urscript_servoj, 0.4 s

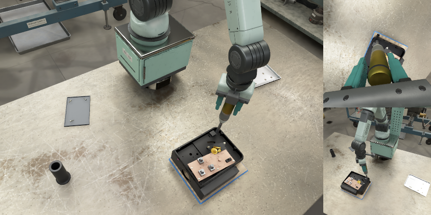R joints -7 28 -9 114 15 40 44, 429 -14 233, -1 9 -100, 84 55 5, 46. Camera 662 -489 829, -46 40 -80, 57 82 8
servoj([-0.1137, 0.4836, -0.1531, 1.9974, 0.2562, 0.6923, 0.7700])
rq_move(130)

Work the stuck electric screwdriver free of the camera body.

servoj([-0.1382, 0.5106, -0.1674, 1.9473, 0.2339, 0.7471, 0.8073])
